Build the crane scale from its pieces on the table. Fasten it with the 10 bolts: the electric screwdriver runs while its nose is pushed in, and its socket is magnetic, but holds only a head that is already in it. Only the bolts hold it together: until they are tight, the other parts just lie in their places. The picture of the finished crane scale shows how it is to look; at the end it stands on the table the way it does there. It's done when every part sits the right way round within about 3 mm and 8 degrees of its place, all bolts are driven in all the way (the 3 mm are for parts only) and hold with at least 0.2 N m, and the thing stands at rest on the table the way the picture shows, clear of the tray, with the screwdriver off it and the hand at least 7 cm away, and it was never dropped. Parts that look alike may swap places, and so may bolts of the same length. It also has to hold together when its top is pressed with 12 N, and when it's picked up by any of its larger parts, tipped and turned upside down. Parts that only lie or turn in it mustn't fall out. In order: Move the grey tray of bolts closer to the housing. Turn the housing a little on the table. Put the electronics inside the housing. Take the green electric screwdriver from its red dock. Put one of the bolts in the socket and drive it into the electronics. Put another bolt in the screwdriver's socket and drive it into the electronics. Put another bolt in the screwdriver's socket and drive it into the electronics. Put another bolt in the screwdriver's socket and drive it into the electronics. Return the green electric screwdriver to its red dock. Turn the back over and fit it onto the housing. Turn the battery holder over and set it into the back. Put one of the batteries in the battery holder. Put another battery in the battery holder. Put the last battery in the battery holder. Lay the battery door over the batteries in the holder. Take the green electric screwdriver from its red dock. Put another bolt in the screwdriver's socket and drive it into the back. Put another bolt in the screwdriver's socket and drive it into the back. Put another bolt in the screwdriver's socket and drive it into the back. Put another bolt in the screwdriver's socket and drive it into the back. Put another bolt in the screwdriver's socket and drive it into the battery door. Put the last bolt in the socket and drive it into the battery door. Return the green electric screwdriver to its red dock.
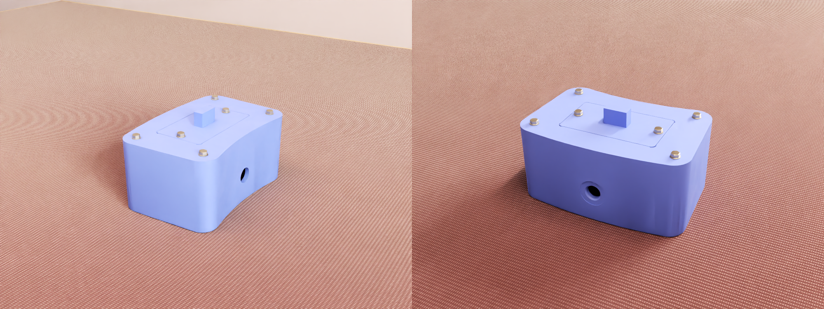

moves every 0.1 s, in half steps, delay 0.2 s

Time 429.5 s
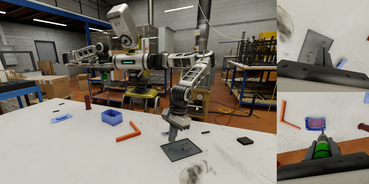C516 R452540449500600500410500543034e388500477 L531589372477597495458495591002e592509424

R536492457e536466473 L421494559486542544500
R551492441 L424492559488544545500
R557490430 L423490560496544544500
R559488427 L423492563505542544500
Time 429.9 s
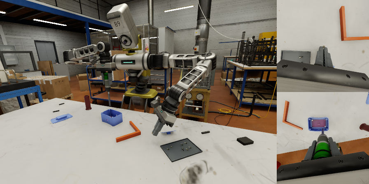C516 R457539442500600500410500543034e395495471 L514587385446584498490496599002e595512427

R561488426 L423490563511542543500
R559488427 L427488564513544543500e462534470
R552490436 L430488567515544544500
R541492451 L432488568515542544500
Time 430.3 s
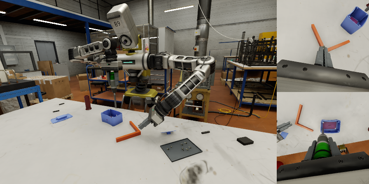C516 R470537426500600500410499543034e411493462 L498585398425563521523494597002e590518423

R526494470 L434486565516542543500
R512494486 L437484559514540539500e434550470
R504496495 L451488545511530530500
L468492531506520521500
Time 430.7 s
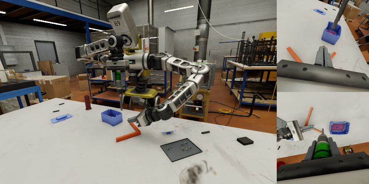C516 R478536417499600500410500543034e420493458 L484582412421534552554495584002e578529417

L486496514504510511500
hold
hold
hold
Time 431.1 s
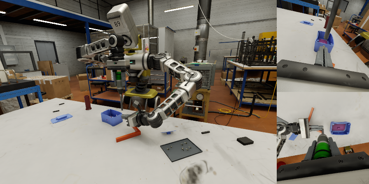C516 R478536417500600499410500543034e420493458 L478581417425521563564500576002e572533415

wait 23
R500500500500498500500
R500502500500492500500
R499504502500484500500
R500510503500474500500
R500516503500468500500
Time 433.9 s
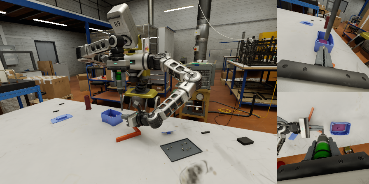C516 R478536417500600500408500539034e420493458 L478581417425521563564499577002e572533415

R500518500500470500500
R498516499500478500500
R500512500500488500500
R500506500
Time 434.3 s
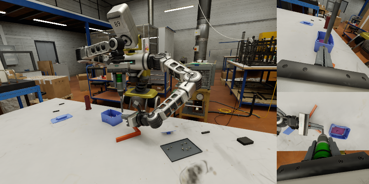C516 R478540417500600500402500519034e419496458 L478581417425521563564499577002e572533415

hold
hold
hold
hold
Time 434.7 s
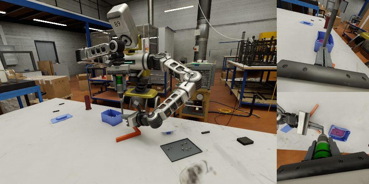C516 R478541417500600499401500516034e419496458 L478581417425521563564499577002e572533415

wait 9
R499502502
R499506502
R500504500500506500500
R500502500500514500500
R500500500500520500500
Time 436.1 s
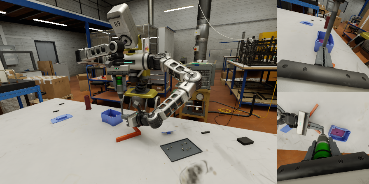C516 R478542417500600500402500518034e419497458 L478581417425521563564499577002e572533415

R500500500500520500500
R500500500500508500500
R500502500500492500500
hold
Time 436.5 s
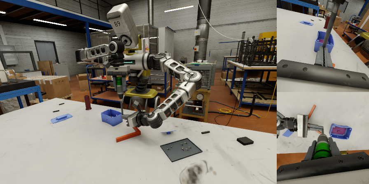C516 R478543417500600500404500529034e419497458 L478581417425521563564499577002e572533415

R500502500500496500500
hold
hold
hold
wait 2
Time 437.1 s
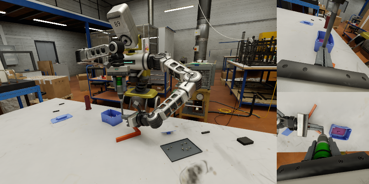C516 R478543417500600500403500524034e419497458 L478581417425521563564499577002e572533415

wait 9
L500498500500500500540
L500498500500500500540
L502498501500500500540
L502502501500500500540
L502502501500500500540
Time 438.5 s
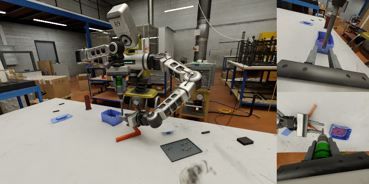C516 R478543417500600500403500524034e419497458 L478581417425521563564500577042e572533415

L500500500500500500540
L500500500500500500525
hold
hold
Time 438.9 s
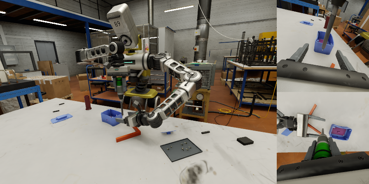C516 R478543417500600500403500524034e419497458 L478581417425521563564500577100e573533415

hold
R500494500
R502488501
R497482503 L499502502
R487478510500502500500 L494504508497502497500
R469480521500506500500 L486510517492506494500
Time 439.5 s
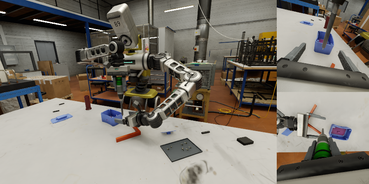C516 R478542417500600500403500524034e419496458 L478581418425521563564500577100e572533415

R448490537500508500500 L470520535485512484500
R429504550500512500500 L457528547480514478490
R417514558500514500500e412504548 L453530552481514482500e454484477
R413518560502516501500 L458526546488510487500
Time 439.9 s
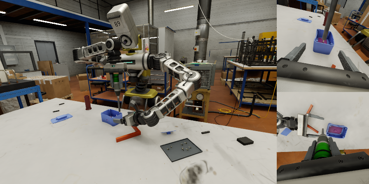C516 R470539423500600499404500529034e407496463 L473584423431532565569500572099e568532412

R415516559502516501500 L469520534494504492500
R425514554503514500500 L481514523
R444510541503510500500 L492508512
R464508527502506501500
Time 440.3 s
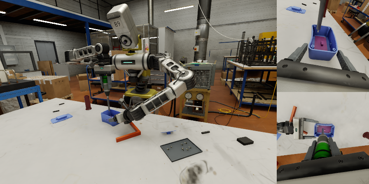C516 R452543436500600499408500540034e390498476 L465589431438543566573500568090e560531410

R483502514
hold
hold
R501498498 L500500500500500500460
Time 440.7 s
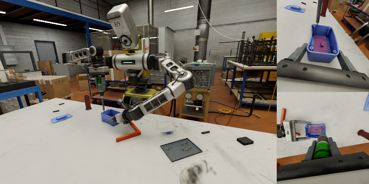C516 R445545441500600500410500543034e385499480 L464590432438543566573500568090e560532410

L500500500500500500460
L500500500500500500460
L502500501500500500490
L500500503500500500490
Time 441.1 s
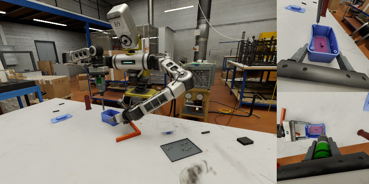C516 R445545440499600500410500543034e386499480 L464590432438543566573500569081e560532410

L500500503500500500490
hold
L500500500
hold
hold
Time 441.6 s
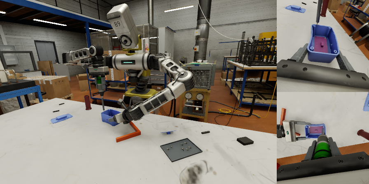C516 R445545440500600500410500543034e386499480 L465590433438543566573499569081e560532410

hold
hold
hold
hold
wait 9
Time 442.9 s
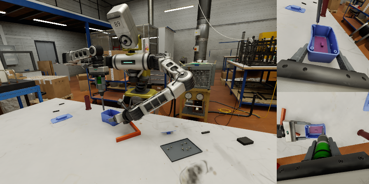C516 R445545440500600500410500543034e386499480 L464590433438543566573499569081e560532410

hold
hold
hold
hold
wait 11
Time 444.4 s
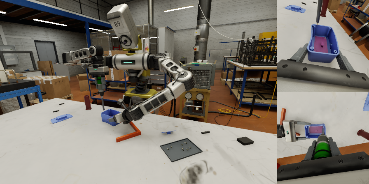C516 R445545440500600500410500543034e386499480 L464590433438543566573499569081e560532410

hold
R500500500
R500502500 L500502500
R502508501
R503518500 L500504500
R503528500
R501536498 L500506500
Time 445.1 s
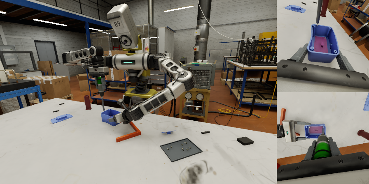C516 R445546441499600500410500543034e386500480 L464590433438543566573499569081e560532410

R500538500
R500534500
R502524501
R500514500
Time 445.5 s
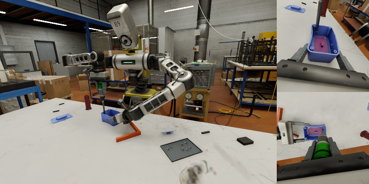C516 R446554441499600500410499543034e385505479 L464590433438543566573499569081e560532410

R500508500
hold
hold
hold
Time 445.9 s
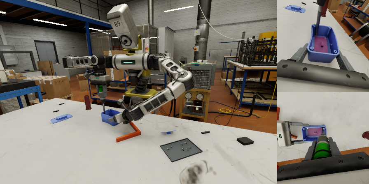C516 R446557441499600500410500543034e385506479 L464590433438542566573499569081e560532410

hold
hold
hold
hold
hold
hold
hold
hold
hold
hold
hold
hold
R498498499
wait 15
R498500499
R498504499
R500506500
R500504500
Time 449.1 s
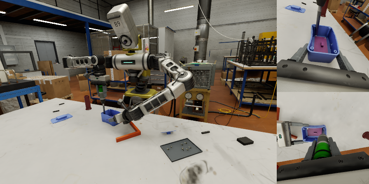C516 R445557440499600500410500543034e385506479 L464590433438542566573499569081e560532410

R501504498
R500504500
R500504500
R500504500
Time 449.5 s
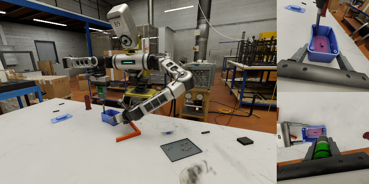C516 R446559440500600500410500543034e385507479 L464590433438543566573499569081e560532410

R500504500
R500504500
R500506500
R498508499
hold
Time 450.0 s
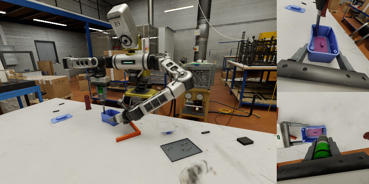C516 R446559440499600500410500543034e385507479 L464590433438542566573499569081e560532410

hold
R500506500
R500508500
hold
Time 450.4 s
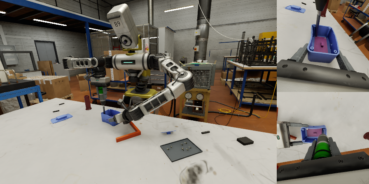C516 R446560440500600500410500543034e385507479 L464590433438542566573499569081e560532410

hold
hold
hold
hold
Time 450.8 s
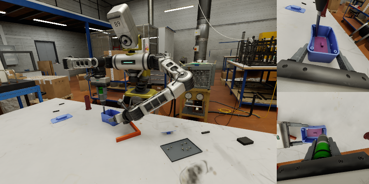C516 R446560440499600500410499543034e385507479 L464590433438542566573499569081e560532410

R500508500
hold
hold
hold
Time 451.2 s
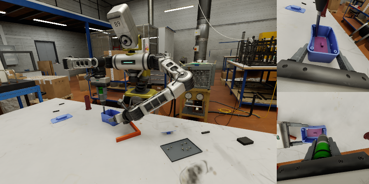C516 R446560440499600500410499543034e385507479 L464590433438542566573499569081e560532410

hold
R498508499
hold
hold
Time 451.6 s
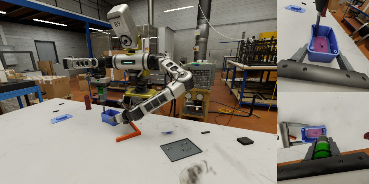C516 R446560440499600500410499543034e385508479 L464590433438542566573499569081e560532410

R500506500
hold
hold
R498508499
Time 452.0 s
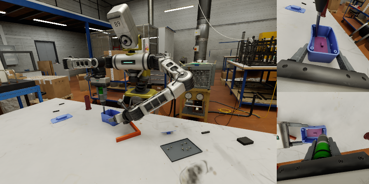C516 R446560440499600500410499543034e385508479 L464590433438542566573499569081e560532410

hold
hold
R500508500
hold
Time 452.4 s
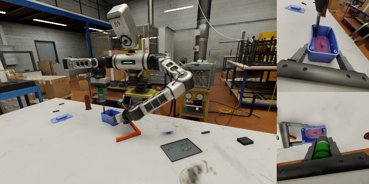C516 R446561440500600500410499543034e385508479 L464590433438542566573499569081e560532410

hold
hold
hold
hold
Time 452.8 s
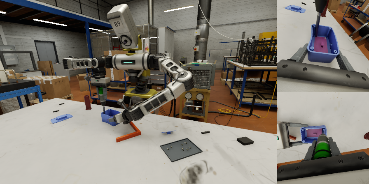C516 R446561440499600500410499543034e385508479 L464590433438542566573499569081e560532410

R500508500
hold
hold
R498508499
